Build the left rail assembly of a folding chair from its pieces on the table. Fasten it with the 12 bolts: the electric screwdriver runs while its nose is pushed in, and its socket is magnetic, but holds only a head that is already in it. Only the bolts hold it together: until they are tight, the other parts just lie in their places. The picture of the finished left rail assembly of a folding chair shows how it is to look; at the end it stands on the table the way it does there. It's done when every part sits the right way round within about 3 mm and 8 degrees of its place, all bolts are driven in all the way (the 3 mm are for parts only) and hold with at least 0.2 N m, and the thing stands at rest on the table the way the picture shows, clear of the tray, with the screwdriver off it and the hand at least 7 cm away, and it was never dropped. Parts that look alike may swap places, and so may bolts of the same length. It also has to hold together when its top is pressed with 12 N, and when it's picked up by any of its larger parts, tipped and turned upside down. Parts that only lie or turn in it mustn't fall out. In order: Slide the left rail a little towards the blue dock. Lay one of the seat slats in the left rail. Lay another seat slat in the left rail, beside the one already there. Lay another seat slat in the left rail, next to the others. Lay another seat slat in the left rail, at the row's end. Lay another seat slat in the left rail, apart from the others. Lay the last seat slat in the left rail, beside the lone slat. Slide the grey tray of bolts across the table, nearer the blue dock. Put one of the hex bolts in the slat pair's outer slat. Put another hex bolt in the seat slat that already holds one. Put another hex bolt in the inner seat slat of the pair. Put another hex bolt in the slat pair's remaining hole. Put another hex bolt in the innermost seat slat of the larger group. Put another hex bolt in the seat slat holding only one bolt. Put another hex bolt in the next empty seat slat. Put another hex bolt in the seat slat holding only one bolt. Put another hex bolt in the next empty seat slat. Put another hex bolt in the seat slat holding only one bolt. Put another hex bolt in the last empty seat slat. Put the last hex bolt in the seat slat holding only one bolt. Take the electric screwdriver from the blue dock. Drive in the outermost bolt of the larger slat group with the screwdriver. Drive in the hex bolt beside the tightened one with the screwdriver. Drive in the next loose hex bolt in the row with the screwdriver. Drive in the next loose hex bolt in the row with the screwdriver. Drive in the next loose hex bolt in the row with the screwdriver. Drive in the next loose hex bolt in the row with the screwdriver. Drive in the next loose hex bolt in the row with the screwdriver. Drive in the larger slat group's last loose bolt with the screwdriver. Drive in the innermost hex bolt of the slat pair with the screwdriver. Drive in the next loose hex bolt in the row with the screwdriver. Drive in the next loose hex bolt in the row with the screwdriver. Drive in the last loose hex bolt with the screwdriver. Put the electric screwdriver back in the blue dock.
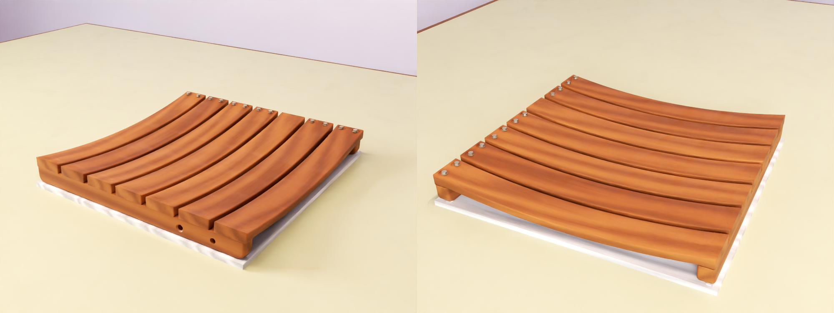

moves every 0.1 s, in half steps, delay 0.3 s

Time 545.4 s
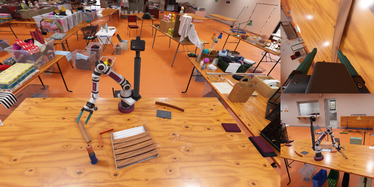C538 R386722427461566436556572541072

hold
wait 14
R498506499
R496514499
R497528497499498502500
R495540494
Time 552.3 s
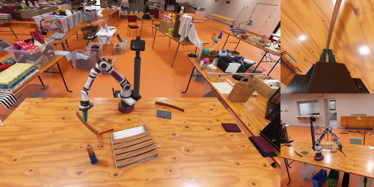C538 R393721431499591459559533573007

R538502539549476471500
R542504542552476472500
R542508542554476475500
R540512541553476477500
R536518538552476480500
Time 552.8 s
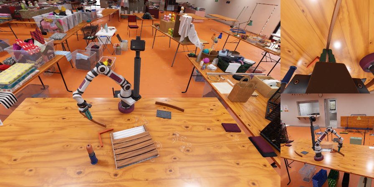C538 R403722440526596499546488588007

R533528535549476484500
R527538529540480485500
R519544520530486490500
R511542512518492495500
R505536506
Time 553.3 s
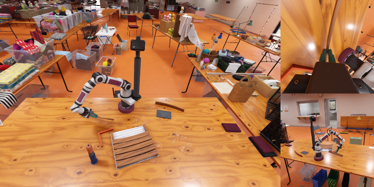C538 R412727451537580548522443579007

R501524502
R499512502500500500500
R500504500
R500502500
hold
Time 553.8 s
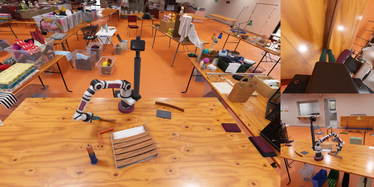C538 R414736453537572558516433573007

hold
hold
hold
hold
R500500500500500500537
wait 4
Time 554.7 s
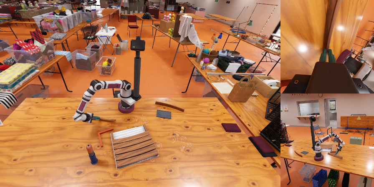C538 R414736453537572559515433573010

hold
hold
R499500496
R498500493
R497500489
R498496487
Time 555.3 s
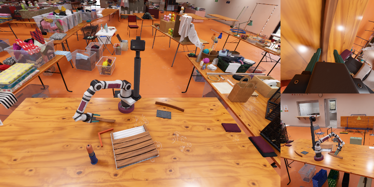C538 R414736453537572559516433573044

R498490485
R496482486498498501500
R493474488496498501500
R490474493488496505512
R483476501479492508500
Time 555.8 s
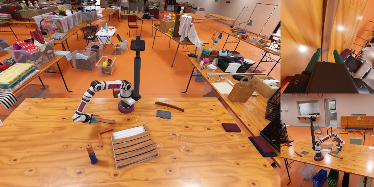C538 R413734449537573558515433573044

R474482509469488513500
R468490515458488521500
R463494518452490527500
R463496520451494531500
R463496518455498532500
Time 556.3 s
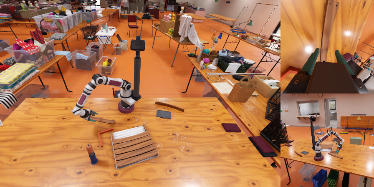C538 R409729450527585546514449585056

R467496519461500532500
R474496515471502527500
R480496511482502519500
R488498507490502512500
hold
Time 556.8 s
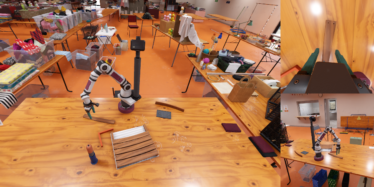C538 R399728455498600506520494598056

hold
hold
hold
hold
hold
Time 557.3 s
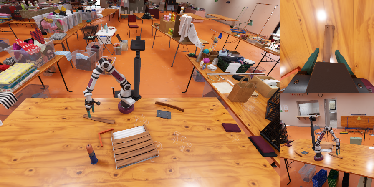C538 R398728456493600502521500598056

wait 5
R500506500
R500514500
R499524502
R499532504
R499540504
R501540502500502500500
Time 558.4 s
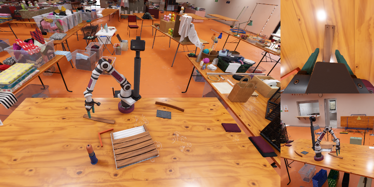C538 R398730456493600502521500598056

R502532501
R500524500
R500516500
R500510500
hold
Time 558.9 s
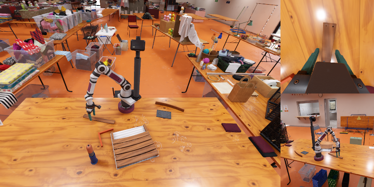C538 R398740457494600502522499598056

R500502500
hold
R500500500500500500460
R500500500500500500460
R500500500500500500460
R500500500500500500460
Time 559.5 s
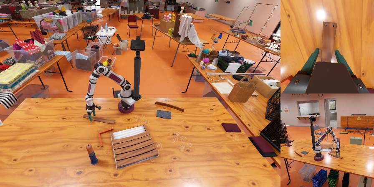C538 R398741457494600502522499598056

R500500500500500500460
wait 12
R500496500
R500492500
R500484500
R502470499
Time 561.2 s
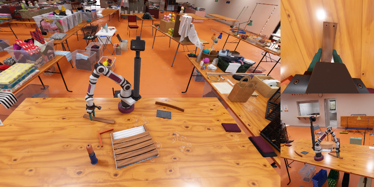C538 R398741457494600502522499598037

R507458490498498499500
R518456474501494498500
R534464458501490498500
R554478441501488498500
R570488429499486498500
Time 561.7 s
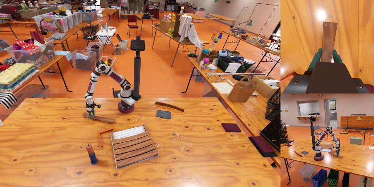C538 R398735456493600501522500598037

R577496425499484498500
R583500427497482497500
R590500431497482497500
R595498435497482497500
R598500438499482496500
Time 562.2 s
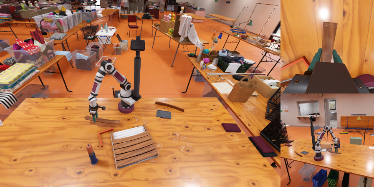C538 R415729439493600502509499600037

R601502443499482496500
R601502449499482496500
R603502456497482495500
R604500461497482495500
R602502466499484496500
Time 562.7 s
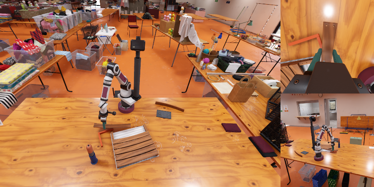C538 R437729425493600501494499600037

R598506474499484496500
R583510481499486496500
R562516488499490498500
R540518493
R517518499501498498500
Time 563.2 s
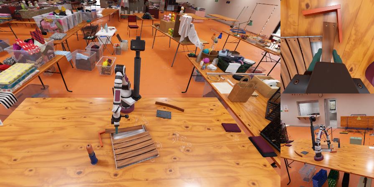C538 R463730415493600499479499598037

R506514502
hold
R500502500
hold
hold
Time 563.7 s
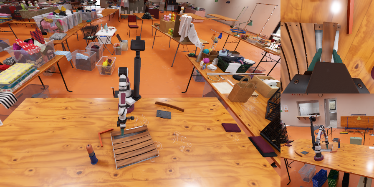C538 R472734414494600499475499597037

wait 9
R500504500
R500508500
R500512500
R501514498
R501514498
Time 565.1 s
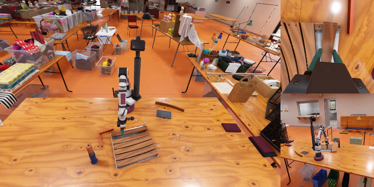C538 R472734414494600499475499597037

R500510500
R500506500
R500504500
hold
R500504500
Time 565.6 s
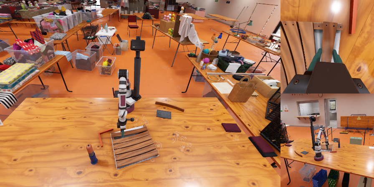C538 R472738413495600499475500597037

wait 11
R500502500
R500498500
R502496501
R504496501
R504500501
R502502501
R500502500
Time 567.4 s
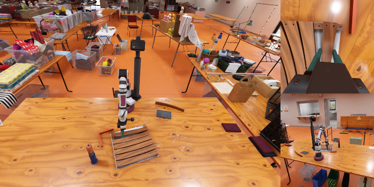C538 R473737414494600499475500597037

hold
R500502500500502500500
hold
R500500500
hold
hold
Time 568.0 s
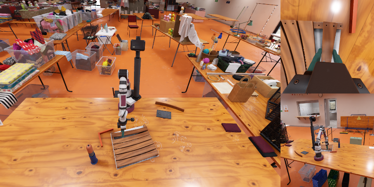C538 R473738414495600499475499597037

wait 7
R500500500500500500514
R500500500500500500513
hold
hold
R500496500
R500484500
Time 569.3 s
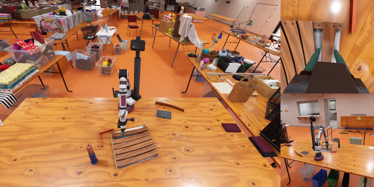C538 R473738414494600499475499597051

R497478503
R487480509503498505500
R468486515507498512500
R444488527511500520500
R429488535513500525500
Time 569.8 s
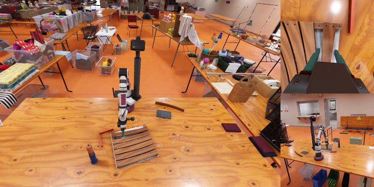C538 R473735414494600499475500597050

R424488537515498527500
R434492532511498524500
R456500522509500517500
R478508512505500510500
R492512500503498505500
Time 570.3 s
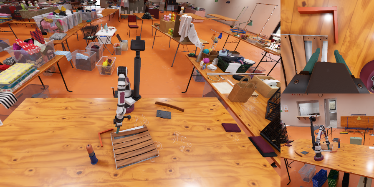C538 R459731421478597508475487596050

R499512491501496502500
R501506482500494500500
R503502478500492500500
R503500478500492500500
R502500480500494500500
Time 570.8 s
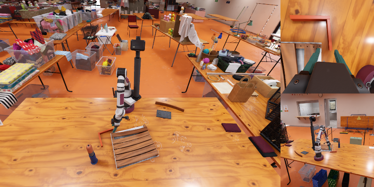C538 R452733423470595511475481595050

R502500486500496500500
hold
R501500498
hold
hold
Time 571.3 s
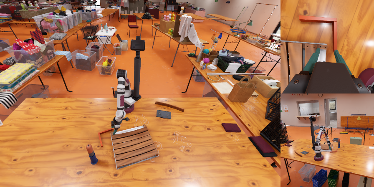C538 R453733418469595510469480593050

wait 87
R500496500
R499488502
R499474504
R499454502
R502432501
R502412501
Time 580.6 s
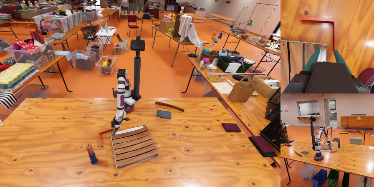C538 R453732418469595510469481593050

R500400500
R500394500
R499394502
R496398493499498502482
R492402477496494505500
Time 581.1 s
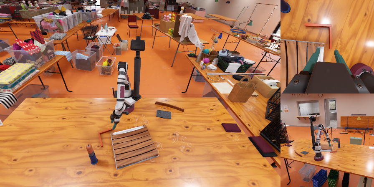C538 R453710418470595509469481593050

R488408457491486508500
R482418436484480510500
R480422421479474513500
R483422411476470518500
R484418407473468521500
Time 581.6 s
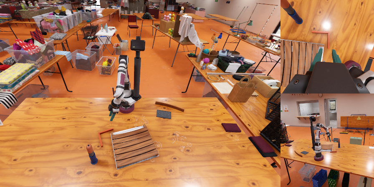C538 R452687414467594504464484592032

R483412407473466521500
R483406411474468523500
R488402417473470525500
R490400422473470525500
R492396424473470525500
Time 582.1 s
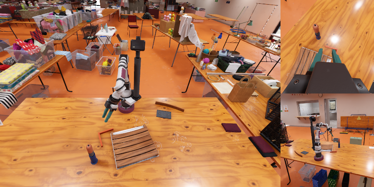C538 R448666392457587475443496582032

R492392431475472528500
R494386438474474530500
R498380445474476530500
R502376453474478530500
R504376459475478532500
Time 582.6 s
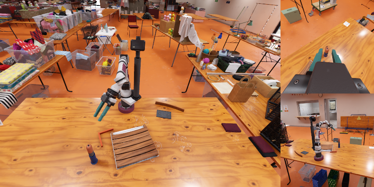C538 R445640372451568446424497565032

R506378466475480532500
R510378476475482532500
R512376483475484532500
R511372491476486530500
R513372500476488530500
